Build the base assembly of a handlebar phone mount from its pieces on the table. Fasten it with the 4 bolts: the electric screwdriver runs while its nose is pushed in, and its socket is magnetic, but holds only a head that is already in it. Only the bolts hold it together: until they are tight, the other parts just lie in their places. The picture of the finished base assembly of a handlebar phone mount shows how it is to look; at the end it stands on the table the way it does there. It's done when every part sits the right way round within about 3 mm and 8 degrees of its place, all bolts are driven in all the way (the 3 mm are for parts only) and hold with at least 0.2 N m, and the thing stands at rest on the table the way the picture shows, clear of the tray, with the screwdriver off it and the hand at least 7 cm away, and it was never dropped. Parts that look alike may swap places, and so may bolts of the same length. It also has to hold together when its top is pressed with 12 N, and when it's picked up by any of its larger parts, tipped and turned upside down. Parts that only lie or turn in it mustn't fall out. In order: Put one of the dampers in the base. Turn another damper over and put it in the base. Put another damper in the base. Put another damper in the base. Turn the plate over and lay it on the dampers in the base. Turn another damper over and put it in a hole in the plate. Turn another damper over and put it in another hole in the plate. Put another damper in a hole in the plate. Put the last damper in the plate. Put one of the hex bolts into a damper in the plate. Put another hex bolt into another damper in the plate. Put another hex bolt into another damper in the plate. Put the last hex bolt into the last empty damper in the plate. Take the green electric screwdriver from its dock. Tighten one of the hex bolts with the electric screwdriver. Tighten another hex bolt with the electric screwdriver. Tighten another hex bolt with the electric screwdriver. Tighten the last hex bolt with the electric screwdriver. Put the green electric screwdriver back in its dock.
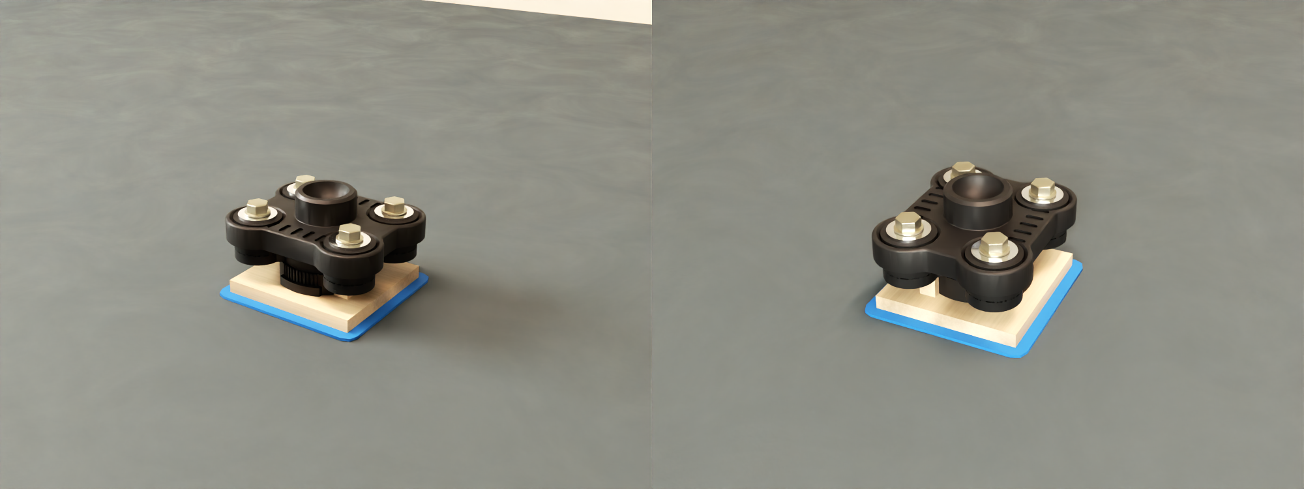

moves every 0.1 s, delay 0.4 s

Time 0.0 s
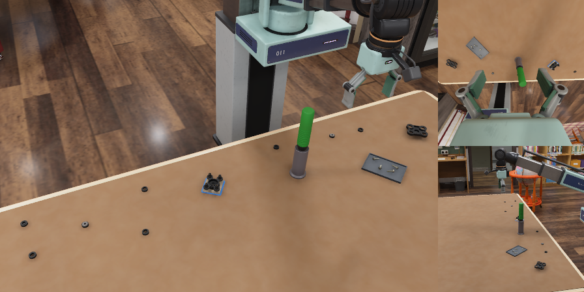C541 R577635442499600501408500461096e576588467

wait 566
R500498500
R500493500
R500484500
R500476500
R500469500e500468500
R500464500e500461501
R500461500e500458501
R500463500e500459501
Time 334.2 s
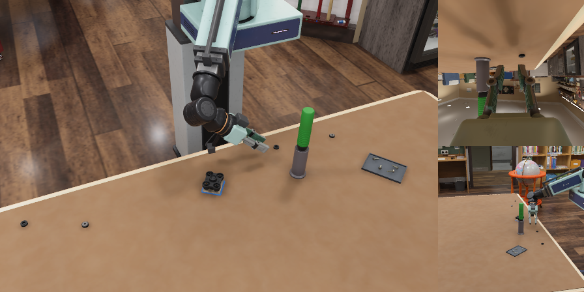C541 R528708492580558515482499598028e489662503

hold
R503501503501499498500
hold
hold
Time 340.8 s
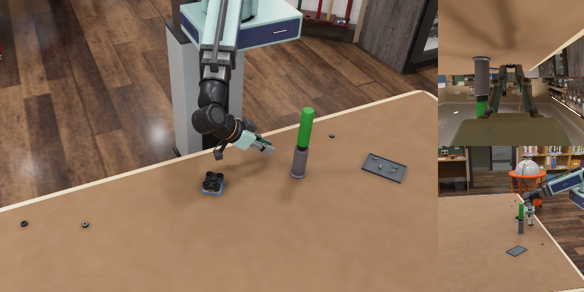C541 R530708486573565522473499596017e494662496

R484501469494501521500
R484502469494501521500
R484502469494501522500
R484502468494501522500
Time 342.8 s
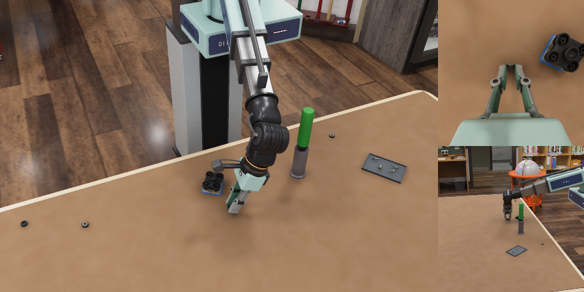C541 R506714438465593492478501598016e523655465

hold
hold
hold
hold
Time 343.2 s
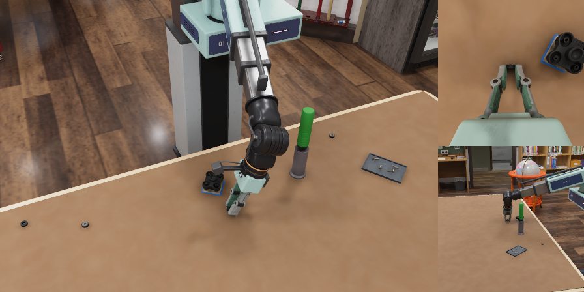C541 R506715438465593491478501598017e523656465

R500501501501500498500
R499500500502500492500
R499498500504500487500
R498497500505500482500
R498496499505500480500
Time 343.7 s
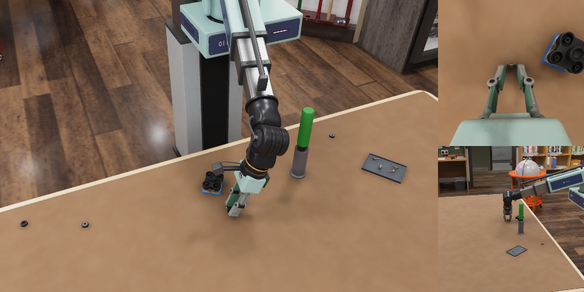C541 R506715437465593491478501598025e523656464

R497497499505500479500
R497497499505500478500
R497498499505500478500
R497498498505500478500
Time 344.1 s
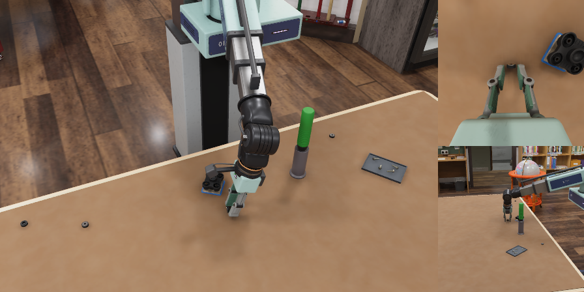C541 R506715437477597494478500598026e517654463

R497499498504500478500
R497499499504500478500
R497499500505500478500
R497499499505500479500
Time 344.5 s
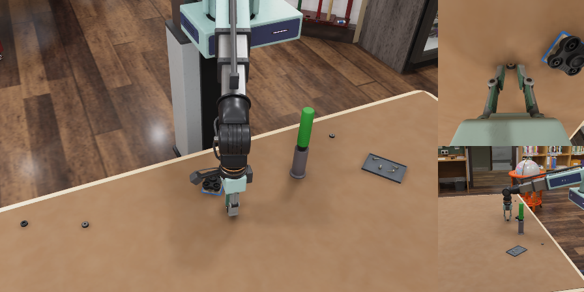C541 R504714437503600501479500598026e504652459

R496500499505500479500
R496501499505500478500
R496501499505500478500
R496501499505500478500
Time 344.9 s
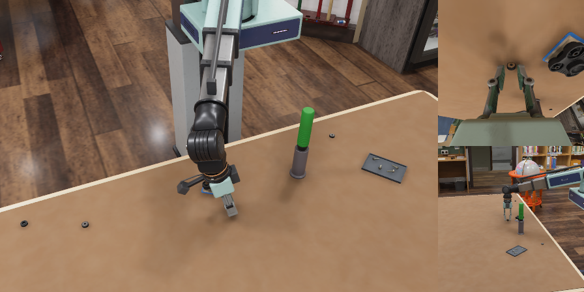C541 R503714437529595506479500598026e491654456

R496501499505500478500
R497501499505499478500
R497502499505499478500
R497501499505500479500
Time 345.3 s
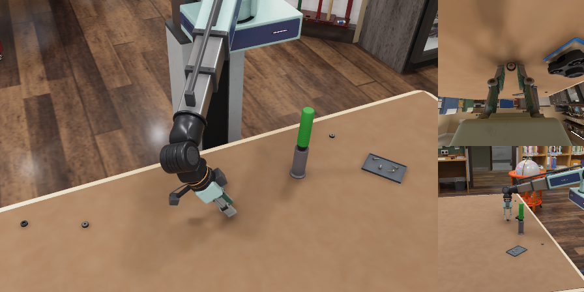C541 R501714436553584511479500598026e478660452

R497502499505500479500
R497502499505500479500
R497502499505500480500
R498502500504500484500
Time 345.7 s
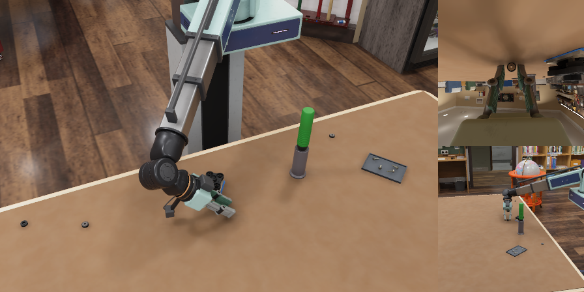C541 R500715436573566516479500598026e467669448

hold
R500501500501500496500
hold
hold
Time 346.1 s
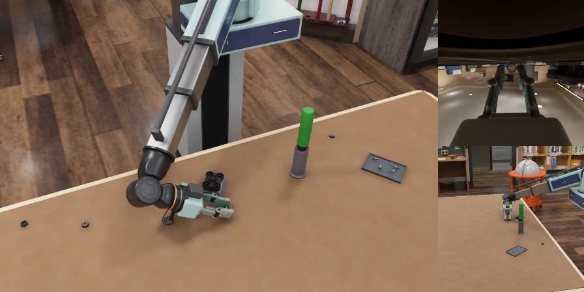C541 R499716436588544519479499598026e459681445

hold
hold
hold
hold
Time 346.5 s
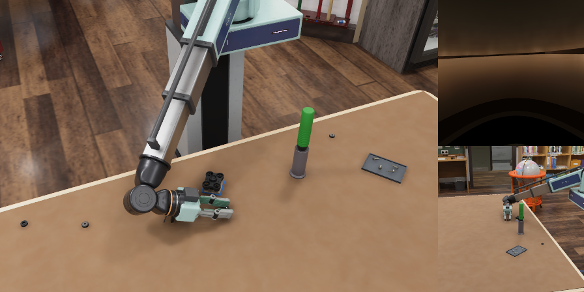C541 R499716436591536520479499598026e457685444

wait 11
R500499501500501500500
hold
R500499502
R500500501500501500500
R500500501
hold
hold
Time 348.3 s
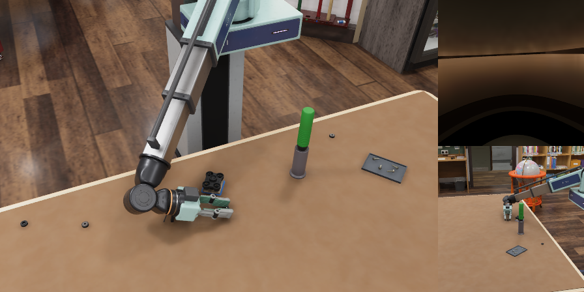C541 R499716436591536519480499598026e457685445

R500500500500500500486
hold
hold
hold
hold
